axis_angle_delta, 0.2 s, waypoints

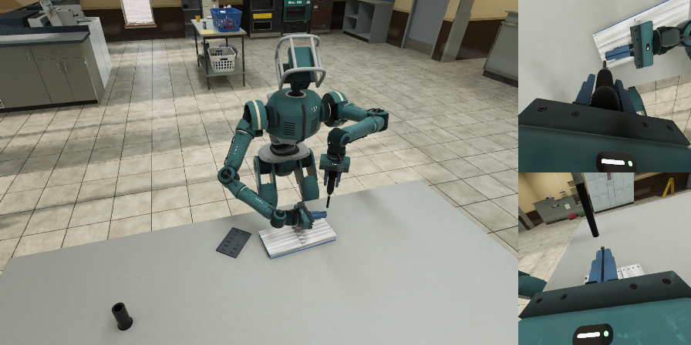R 499 -33 97, 0 99 -14, 100 0 0, 2. L 494 -16 260, 0 0 -100, -50 -87 0, 35. Base. Camera 1366 -572 999, -79 23 -57, 28 96 0

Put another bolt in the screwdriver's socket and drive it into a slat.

right position: 0.0 0.2 0.0; rotation: -0.95 0.32 -0.01 0.2; gripper: 0.0
left position: 0.0 -0.1 0.1; rotation: -0.05 1.00 0.03 0.1; gripper: 0.0
base: 0.0 0.0 0.0
